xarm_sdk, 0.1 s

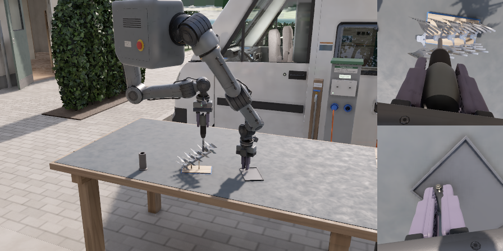R 431 -212 26, 0 0 -100, 30 -96 0, 11. L 278 -46 260, 0 -1 -100, -63 78 -1, 37. Base. Camera -932 -1284 820, 63 71 -31, 74 -67 -1
right.set_servo_cartesian([431.0, -211.5, 25.6, 179.9, 0.1, 17.2])
right.set_gripper_position(98)
left.set_servo_cartesian([277.7, -46.0, 259.6, -179.6, -0.1, -140.9])
left.set_gripper_position(335)
base.move(0.0, 0.0, 0.0)

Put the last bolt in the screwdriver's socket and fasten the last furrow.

right.set_servo_cartesian([431.1, -211.4, 25.6, 179.9, 0.0, 17.2])
left.set_servo_cartesian([277.9, -46.5, 260.4, -179.6, 0.1, -140.9])
left.set_gripper_position(0)
base.move(0.0, -0.1, 0.0)
